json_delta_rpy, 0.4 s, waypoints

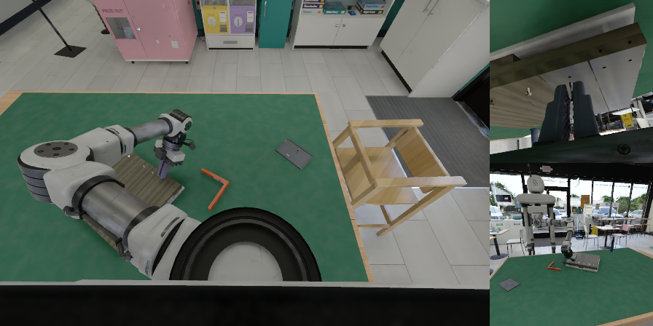R 590 321 69, -51 43 -75, -65 -76 0, 6. Base. Camera 239 0 705, 53 0 -85, 1 -100 0

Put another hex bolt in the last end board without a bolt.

{"arm": {"position": {"x": -0.3, "y": -0.2, "z": -5.3}, "rotation": {"roll": 0.5, "pitch": -0.5, "yaw": 0.0}, "grip": 0.00}, "base": {"forward": -0.1, "left": 0.0, "turn_left": 0.0}}
